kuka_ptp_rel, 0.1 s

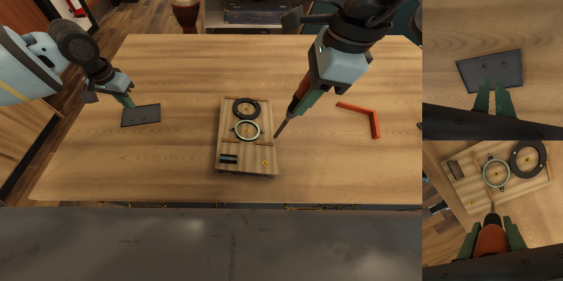R joints 136 46 -84 115 -74 99 -4, 447 -190 219, 1 3 -100, 97 -26 0, 37. L joints 117 51 -85 96 84 -85 31, 570 288 81, 11 -4 -99, 24 97 -1, 11. Torso joints 329. Base. Camera 207 1 453, 51 1 -86, 1 -100 0

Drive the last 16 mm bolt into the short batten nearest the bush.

R: PTP_REL {A1 -0.06, A2 0.11, A3 -0.01, A4 0.22, A5 -0.05, A6 -0.07, A7 0.09}
R: GRIP(0.3)
L: PTP_REL {A1 -0.76, A2 -0.57, A3 -0.12, A4 -2.08, A5 0.14, A6 -0.82, A7 4.54}
